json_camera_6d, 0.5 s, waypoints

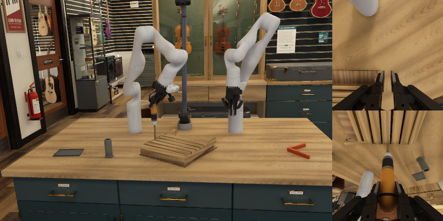R -66 -36 1686, -39 74 54, -61 23 -76, 31. L 369 5 1726, 3 97 25, 79 13 -60, 14. Camera 633, -4 -97 -24
{"right": {"position": [-0.066, -0.036, 1.686], "rotation": [0.686, 0.628, -0.368, -0.613, 0.226, -0.757], "gripper": 0.031}, "left": {"position": [0.369, 0.005, 1.726], "rotation": [0.614, -0.213, 0.760, 0.789, 0.129, -0.601], "gripper": 0.014}}

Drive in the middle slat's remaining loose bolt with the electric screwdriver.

{"right": {"position": [-0.060, -0.064, 1.694], "rotation": [0.694, 0.614, -0.377, -0.612, 0.227, -0.757], "gripper": 0.022}, "left": {"position": [0.369, 0.005, 1.725], "rotation": [0.613, -0.218, 0.760, 0.790, 0.127, -0.600], "gripper": 0.014}}
